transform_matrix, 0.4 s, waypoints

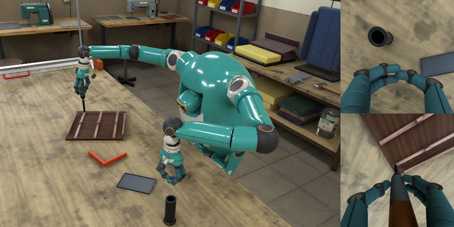R 468 -590 146, 11 -4 -99, 80 60 6, 27, tips 0 -23 143, 12 19 145, -12 24 146. L 433 296 124, 0 0 -100, 45 -89 0, 0, tips 0 5 129, 12 -3 130, -12 -4 130. Base. Camera 951 1044 890, -49 -73 -47, -84 54 5
right matrix: -0.592 0.799 0.106 0.468 0.800 0.598 -0.041 -0.590 -0.096 0.061 -0.994 0.146; gripper: 0.027; thumb: 0.000 -0.023 0.143; index: 0.012 0.019 0.145; middle: -0.012 0.024 0.146
left matrix: 0.892 0.453 0.000 0.433 0.453 -0.892 -0.001 0.296 -0.001 0.001 -1.000 0.124; gripper: 0.000; thumb: 0.000 0.005 0.129; index: 0.012 -0.003 0.130; middle: -0.012 -0.004 0.130
base: 0.000 0.000 0.000

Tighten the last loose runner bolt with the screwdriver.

right matrix: -0.593 0.800 0.094 0.469 0.801 0.598 -0.037 -0.594 -0.086 0.053 -0.995 0.131; index: 0.012 0.018 0.145; middle: -0.012 0.023 0.146
left matrix: 0.892 0.453 -0.002 0.434 0.453 -0.892 0.001 0.295 -0.001 -0.001 -1.000 0.124; thumb: 0.000 0.004 0.128; index: 0.012 -0.002 0.130; middle: -0.012 -0.003 0.130
